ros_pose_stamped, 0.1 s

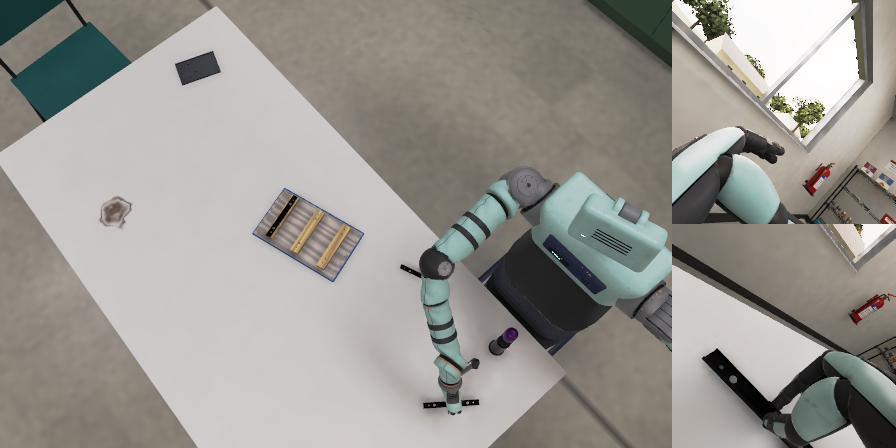R 547 60 18, 0 0 -100, 59 80 0, 0, tips 13 30 104, 14 46 105, 6 38 55. L 205 747 166, 96 -27 11, -26 -96 -12, 81, tips 13 10 103, 18 -89 104, 4 -90 105. Base. Camera 821 -7 1909, -19 -29 -94, -76 65 -5
right_pose: {position: {x: 0.5466, y: 0.0604, z: 0.0179}, orientation: {x: 0.312, y: 0.950, z: 0.000, w: 0.000}}
right_gripper: {position: 0.0000}
right_thumb: {thumb_x: 0.0127, thumb_y: 0.0295, thumb_z: 0.1040}
right_index: {index_x: 0.0137, index_y: 0.0460, index_z: 0.1050}
right_middle: {middle_x: 0.0056, middle_y: 0.0375, middle_z: 0.0551}
left_pose: {position: {x: 0.2052, y: 0.7469, z: 0.1656}, orientation: {x: 0.654, y: -0.134, z: 0.743, w: 0.057}}
left_gripper: {position: 0.0806}
left_thumb: {thumb_x: 0.0127, thumb_y: 0.0103, thumb_z: 0.1029}
left_index: {index_x: 0.0180, index_y: -0.0888, index_z: 0.1044}
left_middle: {middle_x: 0.0035, middle_y: -0.0895, middle_z: 0.1051}
base: {forward: 0.0000, left: 0.0000, turn_left: 0.000}

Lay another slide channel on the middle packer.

right_pose: {position: {x: 0.5476, y: 0.0537, z: 0.0412}, orientation: {x: 0.325, y: 0.946, z: -0.001, w: 0.000}}
right_gripper: {position: 0.0004}
right_thumb: {thumb_x: 0.0127, thumb_y: 0.0337, thumb_z: 0.1024}
right_index: {index_x: 0.0144, index_y: 0.0410, index_z: 0.1033}
right_middle: {middle_x: 0.0055, middle_y: 0.0376, middle_z: 0.0551}
left_pose: {position: {x: 0.2051, y: 0.7470, z: 0.1657}, orientation: {x: 0.654, y: -0.134, z: 0.743, w: 0.056}}
left_thumb: {thumb_x: 0.0128, thumb_y: 0.0104, thumb_z: 0.1029}
left_index: {index_x: 0.0175, index_y: -0.0897, index_z: 0.1040}
left_middle: {middle_x: 0.0035, middle_y: -0.0897, middle_z: 0.1051}
